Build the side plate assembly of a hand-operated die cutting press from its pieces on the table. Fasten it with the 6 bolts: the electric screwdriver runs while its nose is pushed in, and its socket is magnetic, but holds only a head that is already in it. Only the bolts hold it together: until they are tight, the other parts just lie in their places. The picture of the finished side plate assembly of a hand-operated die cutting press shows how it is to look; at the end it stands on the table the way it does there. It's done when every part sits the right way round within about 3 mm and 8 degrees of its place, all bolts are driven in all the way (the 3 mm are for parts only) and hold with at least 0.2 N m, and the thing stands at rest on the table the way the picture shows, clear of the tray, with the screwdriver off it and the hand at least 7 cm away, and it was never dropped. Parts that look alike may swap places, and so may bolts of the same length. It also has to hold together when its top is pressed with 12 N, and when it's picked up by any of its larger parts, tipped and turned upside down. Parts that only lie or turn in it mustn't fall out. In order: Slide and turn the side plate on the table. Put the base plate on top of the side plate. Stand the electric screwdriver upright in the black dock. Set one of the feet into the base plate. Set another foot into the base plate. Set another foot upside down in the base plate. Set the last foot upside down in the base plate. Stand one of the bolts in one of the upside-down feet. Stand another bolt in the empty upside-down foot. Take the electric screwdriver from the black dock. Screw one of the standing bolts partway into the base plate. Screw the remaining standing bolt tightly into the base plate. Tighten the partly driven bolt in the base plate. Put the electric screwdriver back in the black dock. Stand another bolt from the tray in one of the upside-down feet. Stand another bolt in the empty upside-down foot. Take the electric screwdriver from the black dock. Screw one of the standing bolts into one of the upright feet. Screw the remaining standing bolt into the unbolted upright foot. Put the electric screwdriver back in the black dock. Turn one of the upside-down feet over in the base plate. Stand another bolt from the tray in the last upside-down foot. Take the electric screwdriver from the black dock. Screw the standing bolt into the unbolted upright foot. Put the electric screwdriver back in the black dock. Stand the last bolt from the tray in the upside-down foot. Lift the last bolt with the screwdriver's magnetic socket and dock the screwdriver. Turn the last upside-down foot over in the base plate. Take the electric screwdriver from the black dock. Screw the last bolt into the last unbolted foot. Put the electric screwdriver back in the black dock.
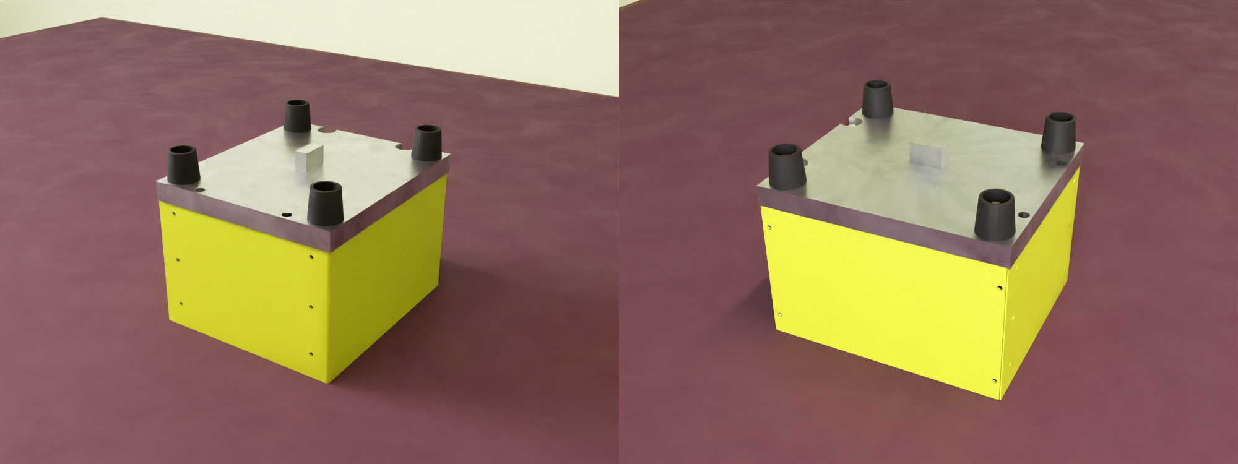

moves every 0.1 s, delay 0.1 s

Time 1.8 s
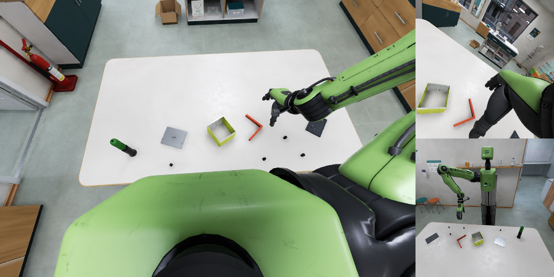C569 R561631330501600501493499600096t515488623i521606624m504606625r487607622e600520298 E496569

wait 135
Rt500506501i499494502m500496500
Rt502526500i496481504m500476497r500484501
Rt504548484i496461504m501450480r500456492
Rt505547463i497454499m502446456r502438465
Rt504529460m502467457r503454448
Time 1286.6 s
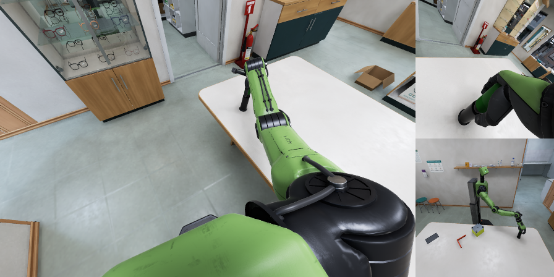C556 R556638420500600501543499590053t515513624i524580626m507581626r490541565e552598324 E478556

Rr500500501
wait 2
R500500499
R501497499
R501491500
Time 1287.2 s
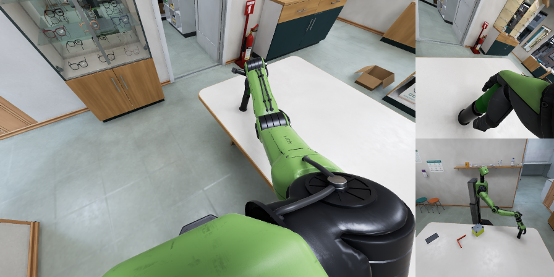C556 R556638420500600500543499590066t515506624i524587625m507587626r490540566e552598324 E478556

R502483501500501500500
R502475501
R500468501500501500500
R499464501
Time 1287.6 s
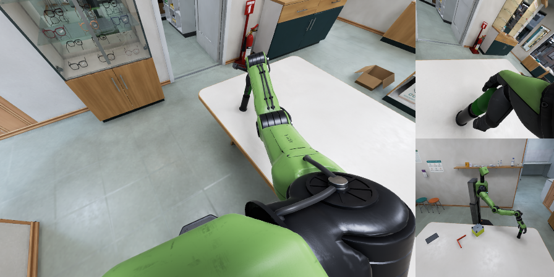C556 R556631420501600500544499590066t515506624i524587625m507587626r490540566e552596325 E478556

R500461500
R500465500
R500474500
R500485500
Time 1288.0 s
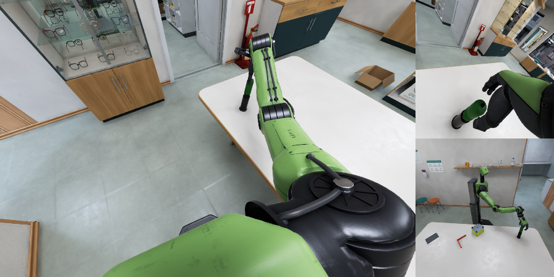C556 R556616420500600501545499589066t515506624i524587625m507587626r490540566e552591328 E478556

R500494500
hold
R500500500500500500500
hold
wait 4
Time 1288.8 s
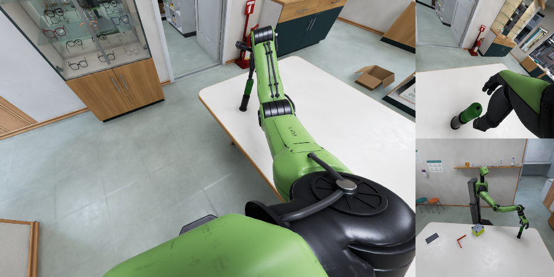C556 R556612420500600500545500590066t515506624i524587625m507587626r490540566e552589329 E478556

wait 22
Ri499501500m500499499
Rt500496501i497506501m499488496
Rt500489500i495512500m498469482
Rt500485499i494515499m499463464
Rt500487498i494511498m501472461
Ri496506498m501487472
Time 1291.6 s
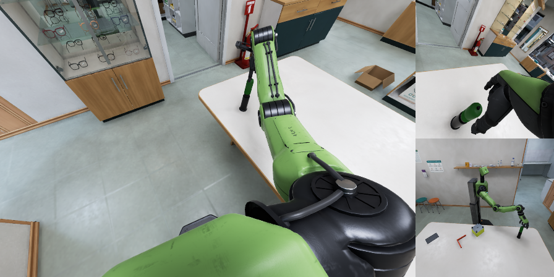C556 R556612420500600500545500590067t515495625i519599626m505556606r490540566e552589329 E478556

Rm501496488
Rm500498493
Rm500500495
hold
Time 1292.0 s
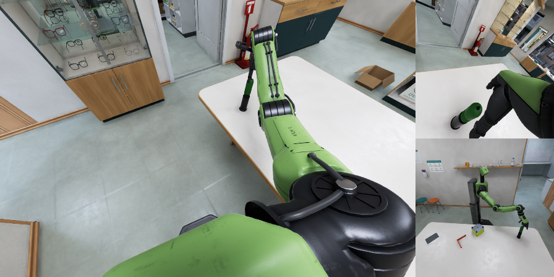C556 R556612420500600500545500590069t515488623i515602625m506543578r490540566e552589329 E478556

hold
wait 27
R498495499t500507501i500493500
R496486497502499500500t500511501i500488500
R493479495503499500500t500514500
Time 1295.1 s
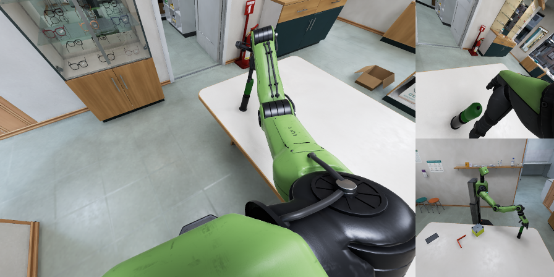C556 R556611420500600500545500590067t515490624i515601625m506543574r490540566e552589329 E478556

R493477493502499500500t500511496i500489489
R494481494502499500500t500511490i500487482
R497490497t501512484i501490485
Rt501510486i501491492
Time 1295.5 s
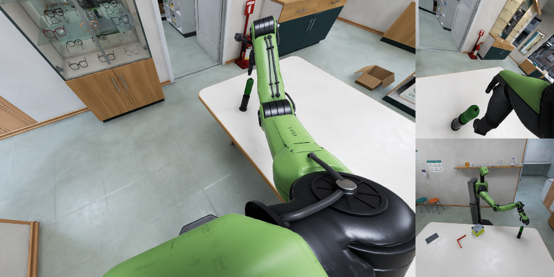C556 R553603418501600504543496590040t515507620i515581615m506543574r490540566e552589329 E478556

Rt501512492i501490499
Rt501510497i502488500
Rt501512499i501488500 B499500498
R503500499500501500500i501495500 B497500492
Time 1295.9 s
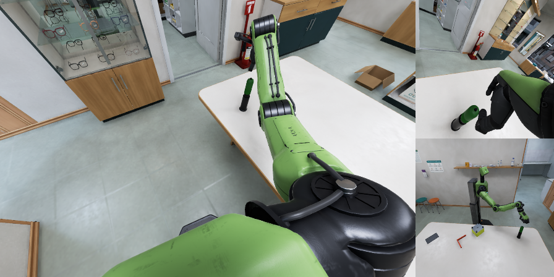C556 R553602418501600504543496590019t517522607i517568608m506543574r490540566e552589329 E478556

R512500497500503499500i501495500 B494500481
R523499495500505498500t501505500i501496500 B490500468
R530498494499506498500t500504500i500499499 B486501457
R532498493499507498500t500502498i501493497m500500499r500500499 B483501448
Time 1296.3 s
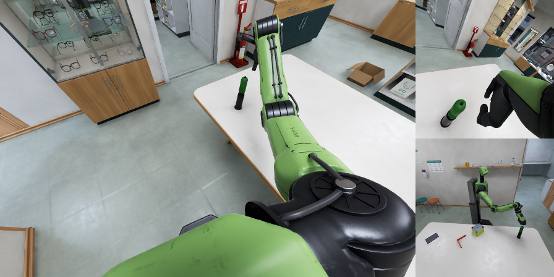C557 R559602417502600504547495588006t517531606i518561608m506543574r490540566e556589328 E478556

R530498493500507498500t501507495i502488494m500500497r500500497 B480501440
R526499493500506498500t502512493i503484492 B477501433
R523499494499505498500t501510496i501491496m500500497r500500497 B475502426
R521498494499504498500t499498503i498509505m500500502r500500503 B474502421
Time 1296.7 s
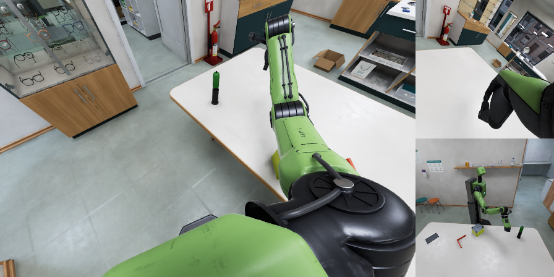C556 R571602414505600503555495584000t518538602i520550603m506543571r490541564e562588326 E478556

R518498495500504498500r500500503 B473502418
R511499496t500496503 B473502418
R505499498t500498502m500500502 B473502419
R500500499t500499501 B474502422
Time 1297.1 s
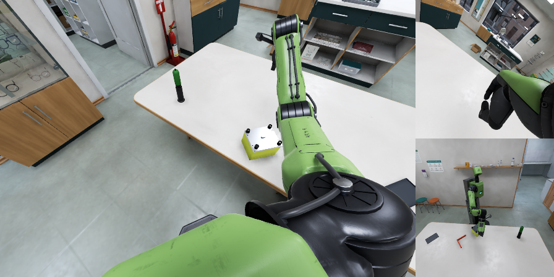C556 R578601413507600502559494581000t518536605i518558608m506543573r490540566e565587326 E478556

R495500500 B475502426
R490500501500498501500 B477502432
R485500503500497501500 B479502440
R480501504500496501500 B482501449
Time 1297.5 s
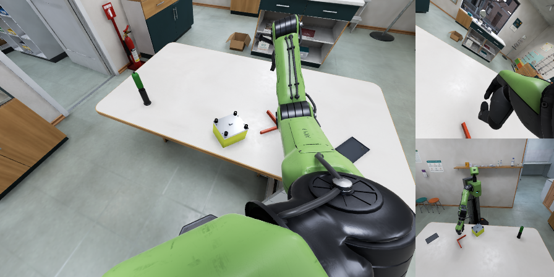C556 R577601413507600502558494581001t518535606i518559608m506543574r490540566e564588326 E478556

R475501505501495501500 B486501460
R472500506501494502500 B490501470
R470501507500494502500 B493501480
R470501507500494502500 B497501491
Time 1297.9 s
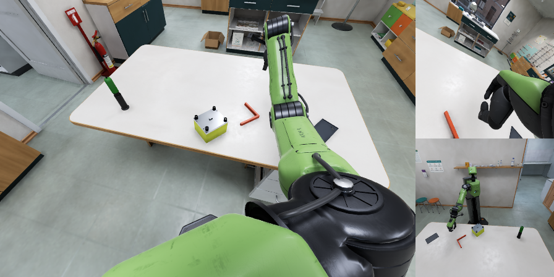C556 R567602415505600503552495585001t518535606i518559608m506543574r490541566e559589327 E478556

R472501506501494502500 B504501493
R483501504 B513500485
R503501501500501500500 B524500470
R523501497499505499500 B534499457
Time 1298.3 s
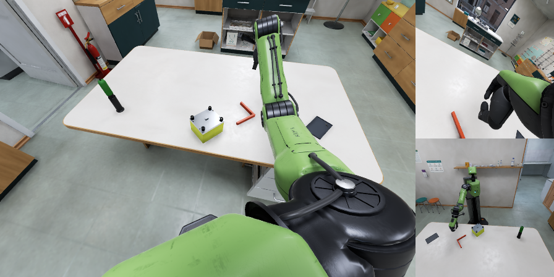C556 R557602418502600505546495589001t518535606i518559608m506543574r490541566e554589329 E478556

R531501495499507498500 B542498446
R532500494499507498500 B549498436
R527499494499506498500 B555497430
R522500494499505498500 B560496424
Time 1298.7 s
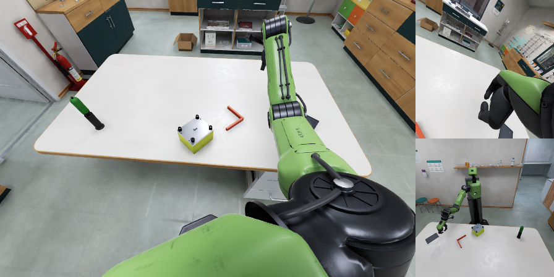C556 R568602415505600503553495584001t518535606i518559608m506543574r490541566e560589327 E478556

R519500495499504498500 B563495420
R514500497500503499500 B563495421
R508500498 B562495423
R500500499500500500500 B559496427
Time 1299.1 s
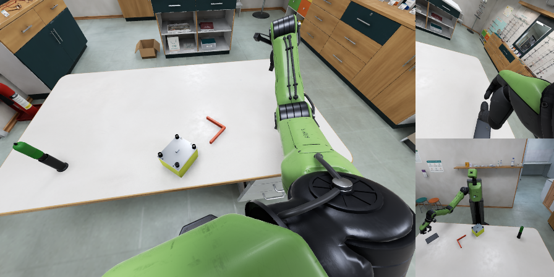C556 R576601412507600502558494581001t518535606i518559608m506543574r490541566e565588325 E478556

R494500501500499500500 B554496433
R489500503500497501500 B548497440
R485500504500496501500 B541497450
R479500505501495502500 B532498462
